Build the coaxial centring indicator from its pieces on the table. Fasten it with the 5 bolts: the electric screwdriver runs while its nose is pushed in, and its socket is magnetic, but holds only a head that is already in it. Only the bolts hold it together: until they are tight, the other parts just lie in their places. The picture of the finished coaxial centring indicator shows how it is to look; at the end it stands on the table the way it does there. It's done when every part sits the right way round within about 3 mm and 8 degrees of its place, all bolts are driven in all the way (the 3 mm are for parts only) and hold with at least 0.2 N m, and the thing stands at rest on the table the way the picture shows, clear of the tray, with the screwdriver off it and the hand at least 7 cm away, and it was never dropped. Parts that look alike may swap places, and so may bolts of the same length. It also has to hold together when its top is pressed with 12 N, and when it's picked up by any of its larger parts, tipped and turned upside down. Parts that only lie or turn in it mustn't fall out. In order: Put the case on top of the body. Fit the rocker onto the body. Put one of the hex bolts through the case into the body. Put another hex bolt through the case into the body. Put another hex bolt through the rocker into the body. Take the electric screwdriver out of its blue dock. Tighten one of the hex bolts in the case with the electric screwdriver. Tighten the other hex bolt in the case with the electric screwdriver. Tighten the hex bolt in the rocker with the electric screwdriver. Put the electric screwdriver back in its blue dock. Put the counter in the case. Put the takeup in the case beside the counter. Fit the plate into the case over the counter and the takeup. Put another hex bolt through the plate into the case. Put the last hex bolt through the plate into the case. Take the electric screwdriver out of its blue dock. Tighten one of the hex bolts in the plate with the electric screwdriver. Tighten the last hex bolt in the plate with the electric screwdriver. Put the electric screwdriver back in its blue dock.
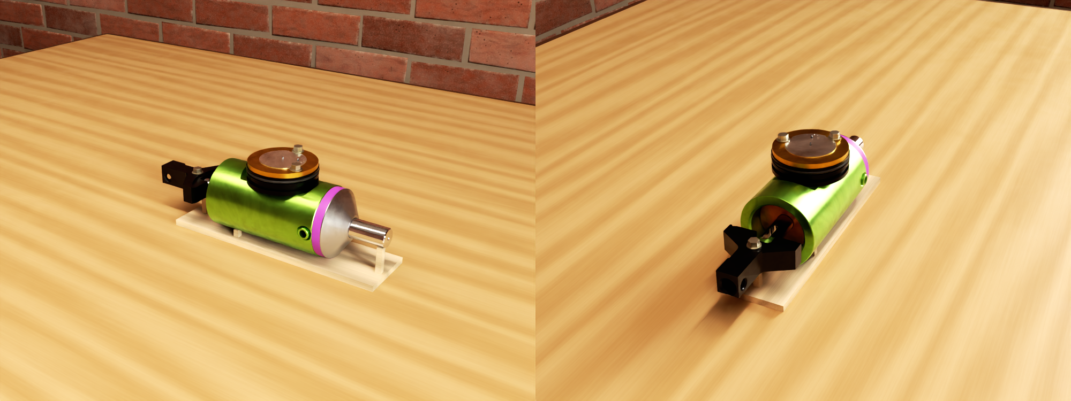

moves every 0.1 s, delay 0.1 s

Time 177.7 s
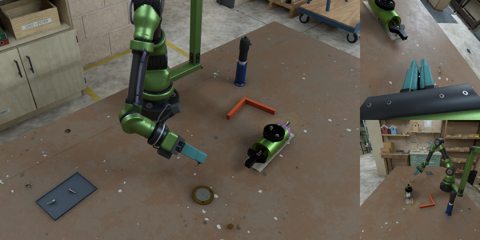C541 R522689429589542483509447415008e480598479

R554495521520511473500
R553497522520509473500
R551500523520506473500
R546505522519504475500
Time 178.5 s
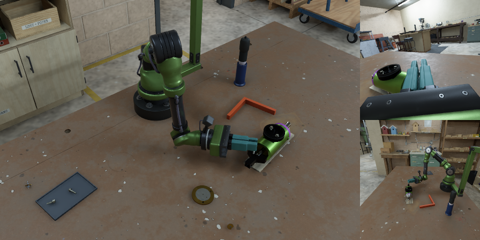C541 R558693444597491476476500403008e491621457

R501507502
R501504501500500500500
R501502500
hold
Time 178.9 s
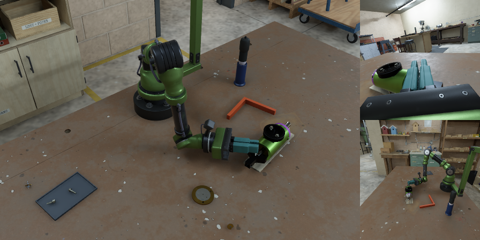C541 R558695445597490476476500403008e491624456

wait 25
R500501500
R500502500
R500503500
R500503500500500501500
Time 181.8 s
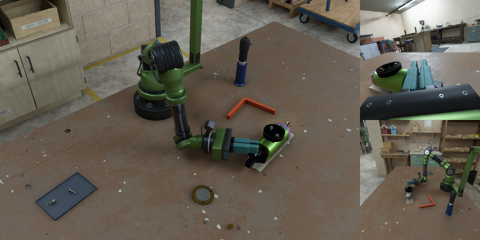C541 R558696445597490476476500403008e491625455

R500503500
hold
hold
hold
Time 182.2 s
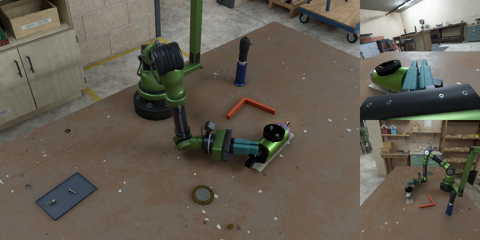C541 R558697445597491476476500403008e491625455

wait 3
R500502500
R500504501
R500504500
R500503500
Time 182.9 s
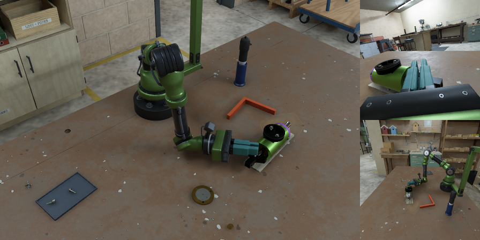C541 R558698445597491476476500403008e491626454

R500503500
R500502500500500500515
R501501500500500500505
hold
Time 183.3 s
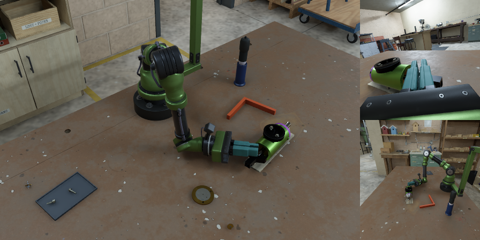C541 R559699445597491476476500403008e491627454

R500500500
hold
hold
hold
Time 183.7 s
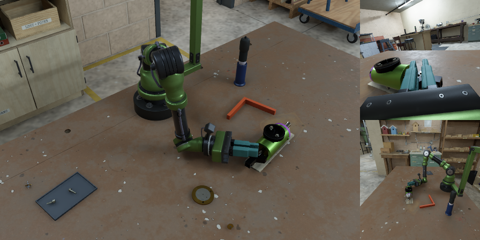C541 R559699445597491476476500403013e491627454

hold
hold
hold
hold
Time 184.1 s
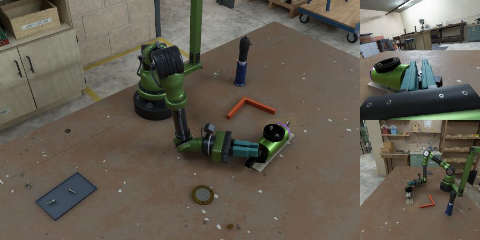C541 R559699445597491476476500403013e491627454

hold
hold
hold
hold
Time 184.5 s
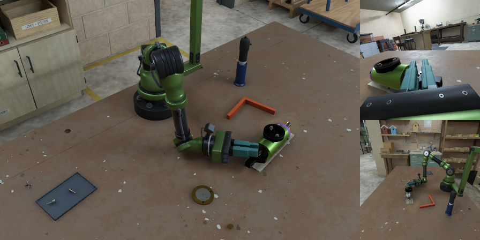C541 R559699445597491476476500403013e491627454

hold
hold
hold
hold
